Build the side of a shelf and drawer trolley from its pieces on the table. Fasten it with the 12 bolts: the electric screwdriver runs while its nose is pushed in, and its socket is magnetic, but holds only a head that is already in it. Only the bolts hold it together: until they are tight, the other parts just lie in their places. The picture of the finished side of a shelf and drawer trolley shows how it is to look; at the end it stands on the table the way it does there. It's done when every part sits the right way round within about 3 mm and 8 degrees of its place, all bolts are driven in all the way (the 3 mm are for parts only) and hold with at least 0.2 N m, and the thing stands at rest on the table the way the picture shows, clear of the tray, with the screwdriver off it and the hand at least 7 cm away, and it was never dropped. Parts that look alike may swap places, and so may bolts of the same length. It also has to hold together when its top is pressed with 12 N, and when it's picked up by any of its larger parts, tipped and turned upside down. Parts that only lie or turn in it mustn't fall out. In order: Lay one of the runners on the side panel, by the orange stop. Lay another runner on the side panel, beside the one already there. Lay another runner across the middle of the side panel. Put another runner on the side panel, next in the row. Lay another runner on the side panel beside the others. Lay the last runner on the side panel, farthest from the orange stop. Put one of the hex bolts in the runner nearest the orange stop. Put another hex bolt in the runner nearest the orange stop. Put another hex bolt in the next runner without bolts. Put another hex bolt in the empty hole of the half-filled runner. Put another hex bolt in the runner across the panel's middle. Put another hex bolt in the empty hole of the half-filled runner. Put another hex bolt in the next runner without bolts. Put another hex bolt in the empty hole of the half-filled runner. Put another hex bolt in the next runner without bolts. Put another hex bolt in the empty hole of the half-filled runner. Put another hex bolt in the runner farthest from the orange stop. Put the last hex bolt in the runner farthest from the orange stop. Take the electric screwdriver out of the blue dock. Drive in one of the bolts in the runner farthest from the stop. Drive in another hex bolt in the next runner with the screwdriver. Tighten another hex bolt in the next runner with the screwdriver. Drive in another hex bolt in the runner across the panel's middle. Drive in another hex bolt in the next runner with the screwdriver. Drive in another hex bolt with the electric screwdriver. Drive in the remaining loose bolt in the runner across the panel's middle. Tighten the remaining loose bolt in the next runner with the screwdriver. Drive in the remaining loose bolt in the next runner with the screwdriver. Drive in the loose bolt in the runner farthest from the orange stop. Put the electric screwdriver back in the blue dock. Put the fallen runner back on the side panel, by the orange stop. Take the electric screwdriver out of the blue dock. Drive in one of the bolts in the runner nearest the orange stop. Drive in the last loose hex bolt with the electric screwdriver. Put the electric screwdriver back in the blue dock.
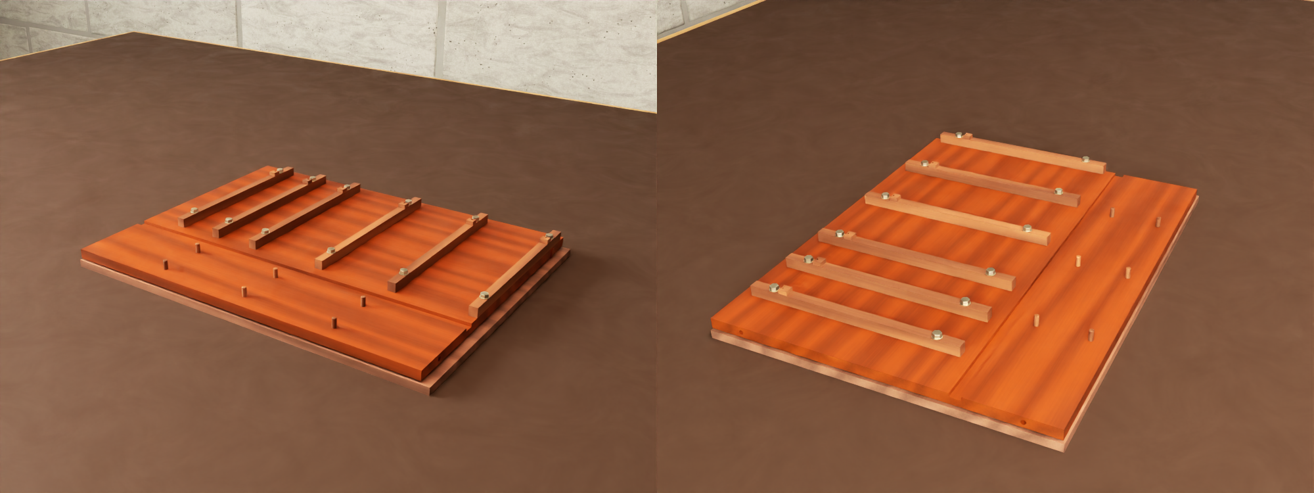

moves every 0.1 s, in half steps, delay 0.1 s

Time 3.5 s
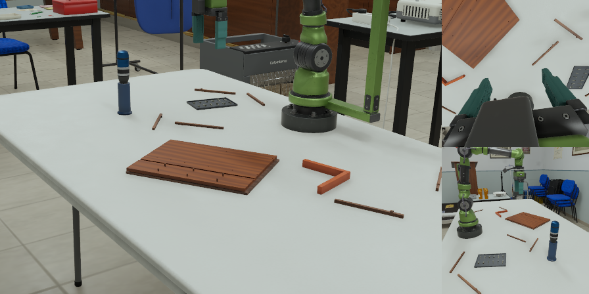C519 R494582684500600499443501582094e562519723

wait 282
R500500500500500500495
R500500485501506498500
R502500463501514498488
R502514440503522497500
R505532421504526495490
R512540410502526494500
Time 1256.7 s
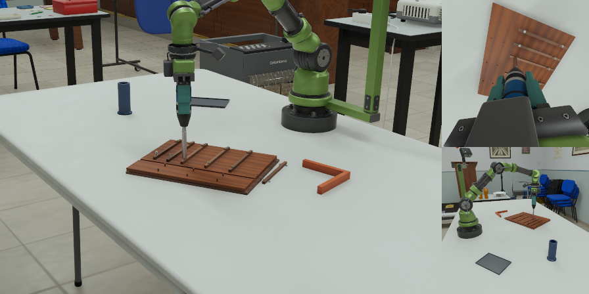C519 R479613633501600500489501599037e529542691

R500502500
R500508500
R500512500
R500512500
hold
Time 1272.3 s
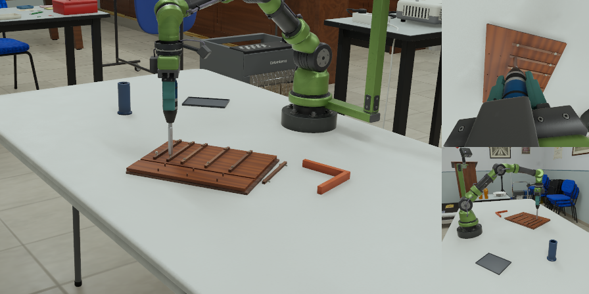C519 R470612637500600499509501600037e526544691

R500500500500598500500
R499500502500558500500
R499500502500520500500
hold
hold
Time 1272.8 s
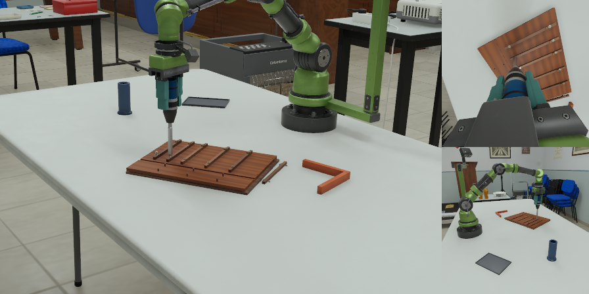C519 R470612637500600499561501579037e528544689

hold
hold
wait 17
R500496500
R500490500
R500484500
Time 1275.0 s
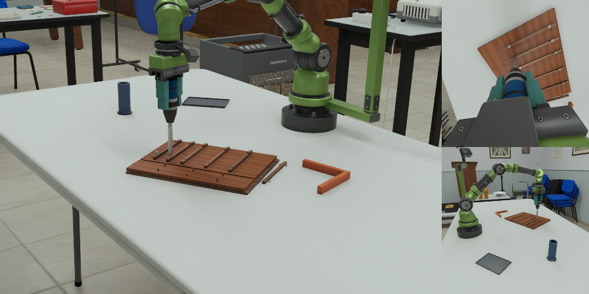C519 R470612637500600500561500579037e528544689

R500480500
R495482503
R488488507
R487494509
hold
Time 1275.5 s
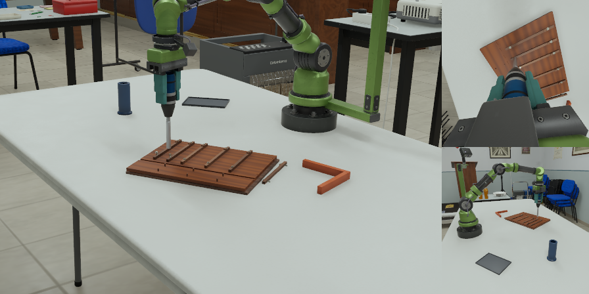C519 R468608638500600500561500579037e527544690

hold
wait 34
R502500499
R505504495
R508508492
R508508492
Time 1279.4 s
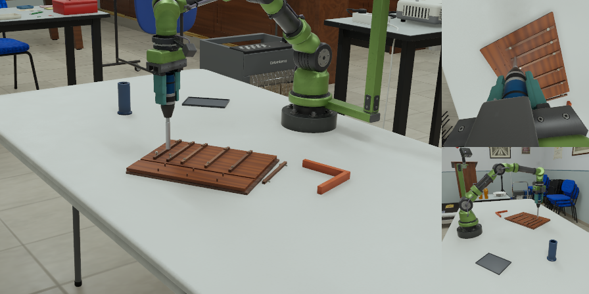C519 R469609638500600500561500579037e527544689

R505508495
R502504499
R502504501
hold
R500502500
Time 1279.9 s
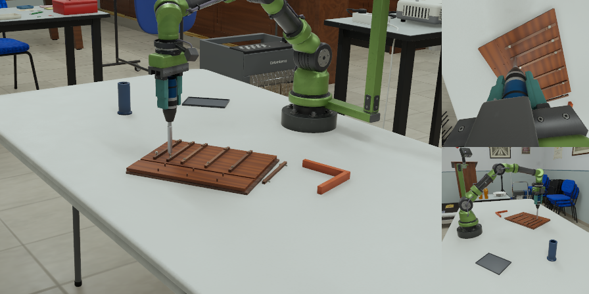C519 R470611637500600500561500579037e528544689

R499502502
R501502502
R502500501
R500502500
hold
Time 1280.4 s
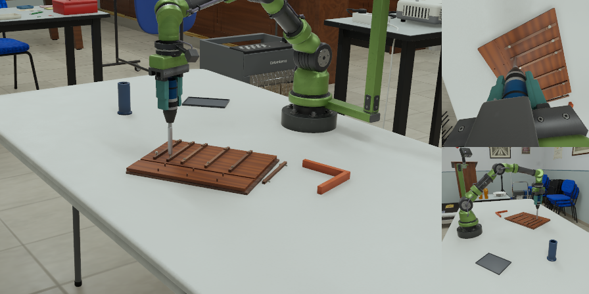C519 R470612637500600499561501579037e528544689

hold
R502502501
R502502499500476500500
R502502499500432500500
R502500501501402498500
R501498498501392498500
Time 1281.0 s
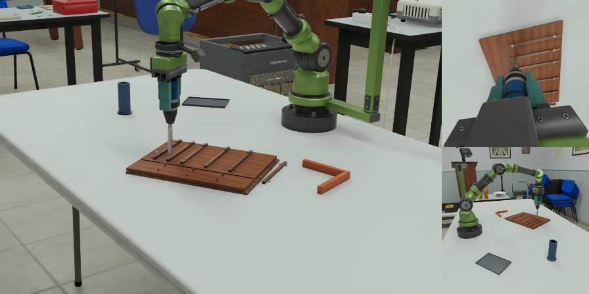C519 R470612637499600499522501598037e527544691

R502498499501416498500e484504512
R502498501501460498500
hold
hold
hold
hold
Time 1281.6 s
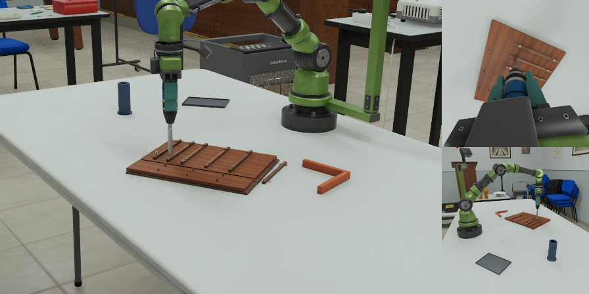C519 R470612637500600499484501599037e525544692

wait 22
R502498499
hold
hold
R502502501
hold
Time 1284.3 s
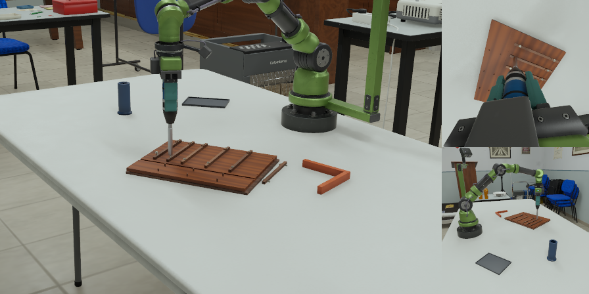C519 R470612636499600500484500599037e525545692

hold
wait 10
R502502501
hold
hold
hold
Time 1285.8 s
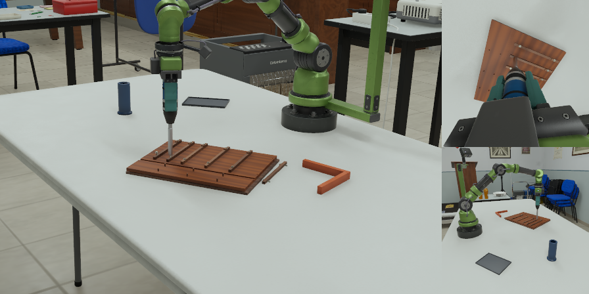C519 R470612637499600499484501599037e525544692

hold
hold
R502500501
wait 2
R502500499
hold
R502502499
